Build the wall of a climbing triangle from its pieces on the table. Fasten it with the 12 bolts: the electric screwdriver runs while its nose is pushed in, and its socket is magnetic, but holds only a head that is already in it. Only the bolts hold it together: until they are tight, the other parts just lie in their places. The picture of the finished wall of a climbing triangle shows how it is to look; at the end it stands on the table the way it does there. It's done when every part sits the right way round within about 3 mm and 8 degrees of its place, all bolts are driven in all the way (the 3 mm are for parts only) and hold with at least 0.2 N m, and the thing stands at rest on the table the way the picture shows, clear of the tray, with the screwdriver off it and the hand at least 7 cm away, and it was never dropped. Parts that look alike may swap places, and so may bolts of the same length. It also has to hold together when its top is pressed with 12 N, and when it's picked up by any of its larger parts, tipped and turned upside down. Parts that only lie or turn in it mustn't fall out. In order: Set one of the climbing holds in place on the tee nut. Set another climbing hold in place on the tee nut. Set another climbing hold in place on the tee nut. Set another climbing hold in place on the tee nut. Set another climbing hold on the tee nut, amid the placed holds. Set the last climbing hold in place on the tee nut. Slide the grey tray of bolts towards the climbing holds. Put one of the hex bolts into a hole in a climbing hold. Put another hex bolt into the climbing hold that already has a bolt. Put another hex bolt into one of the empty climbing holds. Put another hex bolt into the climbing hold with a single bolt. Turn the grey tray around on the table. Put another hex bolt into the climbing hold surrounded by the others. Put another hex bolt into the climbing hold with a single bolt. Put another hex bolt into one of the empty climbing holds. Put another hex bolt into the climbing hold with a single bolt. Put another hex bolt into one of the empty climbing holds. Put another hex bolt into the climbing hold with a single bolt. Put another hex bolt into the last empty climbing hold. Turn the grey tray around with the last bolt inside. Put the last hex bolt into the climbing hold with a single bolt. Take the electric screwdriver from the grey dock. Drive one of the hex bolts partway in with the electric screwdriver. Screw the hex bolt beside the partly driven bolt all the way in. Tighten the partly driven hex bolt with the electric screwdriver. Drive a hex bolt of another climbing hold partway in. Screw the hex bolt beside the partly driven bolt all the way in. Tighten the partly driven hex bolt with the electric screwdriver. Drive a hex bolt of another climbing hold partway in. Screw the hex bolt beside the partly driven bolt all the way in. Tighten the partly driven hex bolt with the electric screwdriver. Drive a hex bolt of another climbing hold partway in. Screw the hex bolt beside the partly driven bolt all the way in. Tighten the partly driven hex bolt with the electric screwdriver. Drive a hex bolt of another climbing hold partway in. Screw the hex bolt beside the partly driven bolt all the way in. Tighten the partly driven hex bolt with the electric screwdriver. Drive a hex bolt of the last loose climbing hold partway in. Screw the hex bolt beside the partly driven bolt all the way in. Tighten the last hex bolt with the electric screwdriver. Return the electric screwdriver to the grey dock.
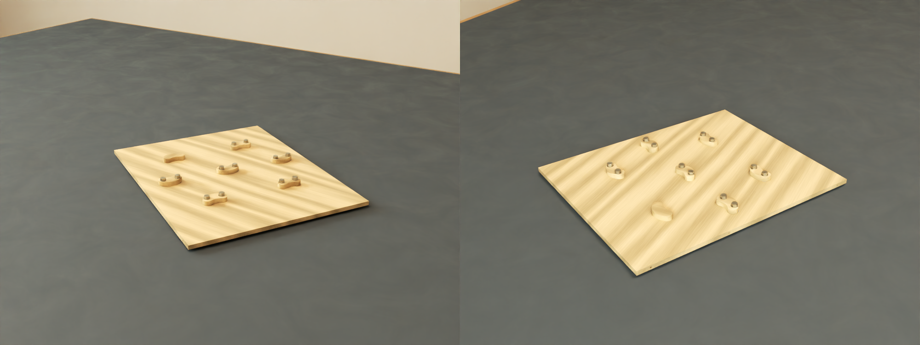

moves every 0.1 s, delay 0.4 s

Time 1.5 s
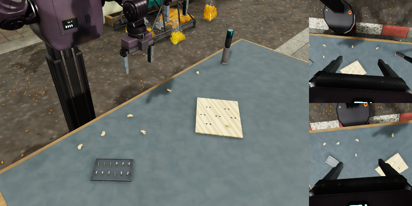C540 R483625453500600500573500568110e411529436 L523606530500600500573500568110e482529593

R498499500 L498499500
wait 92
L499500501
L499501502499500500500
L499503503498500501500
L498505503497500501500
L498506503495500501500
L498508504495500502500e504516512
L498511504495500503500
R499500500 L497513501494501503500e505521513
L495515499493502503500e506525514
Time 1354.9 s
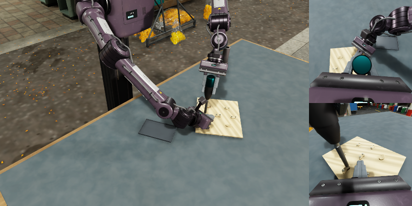C540 R564692453571547552559499419000e460615461 L555659456480582447406500535035e574579565

hold
hold
hold
hold
hold
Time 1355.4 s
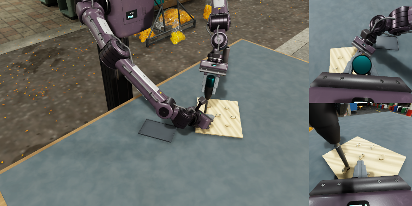C540 R564692453571547552559499419000e460615461 L555659456480582447406500535035e574580565

L500506500
hold
L499506500
L498506499
hold
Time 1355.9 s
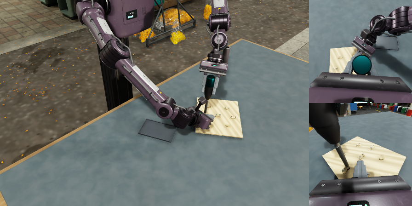C540 R564692453571547552559499419000e460615462 L555659456480582447406500535035e574580565

hold
hold
L499506500
hold
hold
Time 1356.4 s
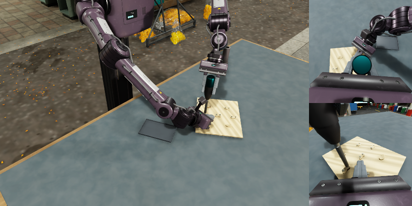C540 R564692453571547552559499419000e460616462 L555659456481583447406500535035e574579564

hold
L499507500
hold
hold
hold
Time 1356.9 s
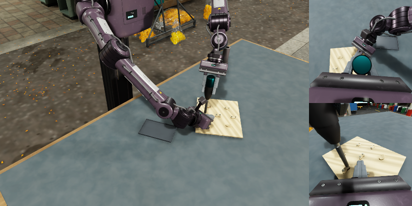C540 R564692453571547552559499419000e460616462 L555659456481583447406500535035e574580564

hold
hold
hold
L499507501
hold
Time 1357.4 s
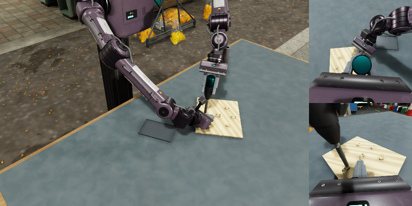C540 R564692453571547552559499419000e460616462 L555659456481583447406500535035e574580565

L499508500
hold
L499509500
hold
hold
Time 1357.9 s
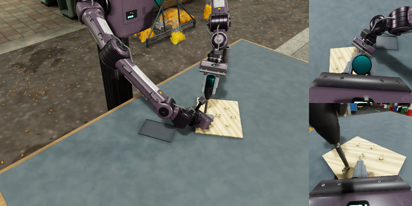C540 R564692453571547552559499419000e460616462 L555659456481582447406500535035e574580565

hold
L499509499
hold
hold
hold
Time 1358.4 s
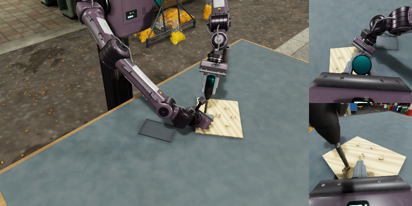C540 R564692453571547552559499419000e460616462 L555659456480582447406500535035e574580565

hold
hold
hold
L499508500
L499505499
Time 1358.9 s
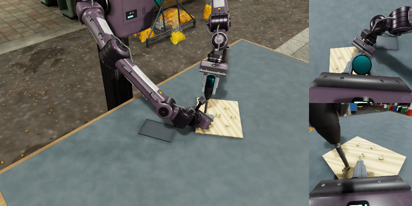C540 R564692453571547552559499419000e460616462 L555659456480583447406500535035e574580564

L499502499
L499501499
hold
hold
hold
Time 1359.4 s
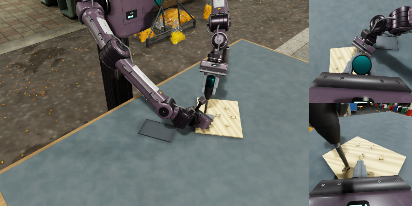C540 R564692453571547552559499419000e460616462 L555659456480583447406500535035e574579564

hold
hold
hold
hold
hold
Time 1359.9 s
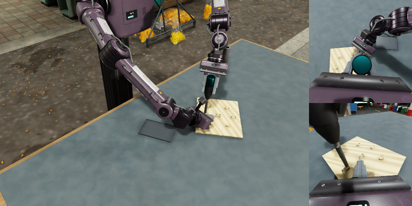C540 R564692453571547552559499419000e460615461 L555659456480583447406500535035e574579564

hold
hold
hold
hold
hold
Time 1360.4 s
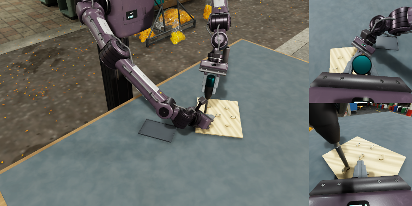C540 R564692453571547552559499419000e459615461 L555659456480583447406500535035e574579564

hold
hold
hold
hold
hold
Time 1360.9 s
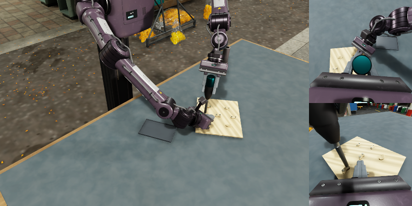C540 R564692453571547552559499419000e459615461 L555659456480583447406500535035e574579565

hold
hold
hold
hold
hold
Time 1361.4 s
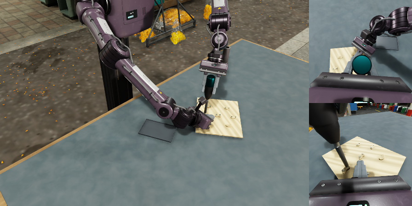C540 R564692453571547552559499419000e460615461 L555659456480583447406500535035e574579565

hold
hold
hold
hold
hold
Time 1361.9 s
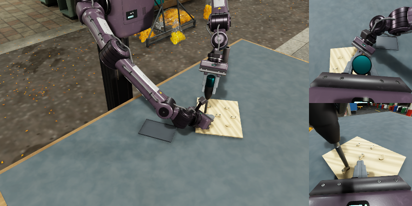C540 R564692453571547552559499419000e460615461 L555659456480583447406500535035e574579565

L500501500
L500500500
L500498500
L500498500
L500499500
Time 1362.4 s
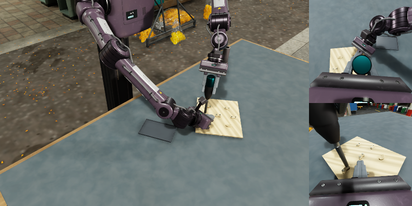C540 R564692453571547552559499419000e460615461 L555659456480583447406500535035e574579565

hold
hold
L499500500
L499501500
hold
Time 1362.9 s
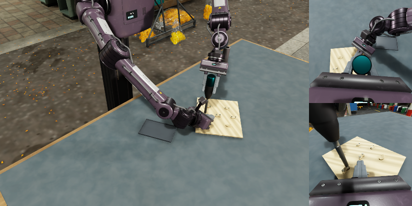C540 R564692453571547552559499420000e459615461 L555658456480582447406500535035e574579565

hold
hold
hold
hold
hold
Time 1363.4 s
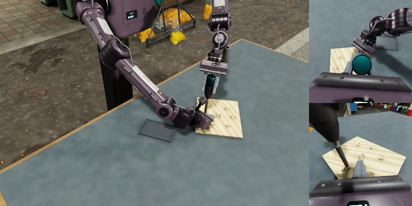C540 R564692453571547552559499419000e459615461 L555658456480582447406500535035e574579565

hold
hold
hold
hold
hold
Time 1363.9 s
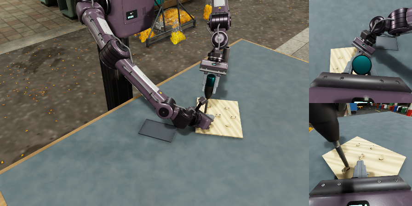C540 R564692453571547552559499419000e459615461 L555658456480582447406500535035e574579565

hold
hold
hold
hold
hold
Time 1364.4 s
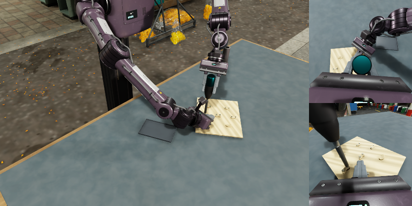C540 R564692453571547552559499419000e459615461 L555658456480582447406500535035e574579565

hold
hold
hold
hold
hold
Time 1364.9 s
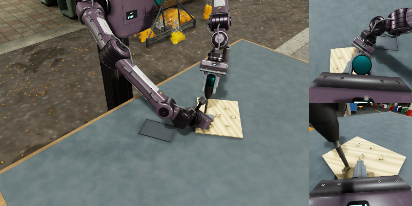C540 R564692453571547552559499419000e459615461 L555658456480582447406500535035e574579565

hold
hold
hold
hold
hold
